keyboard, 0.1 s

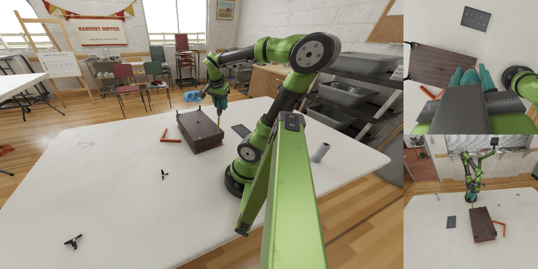R 95 297 634, 24 93 29, 77 -1 -64, 39. Camera 561, 0 60 80, 100 0 0

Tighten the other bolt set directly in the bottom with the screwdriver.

> f1 x10
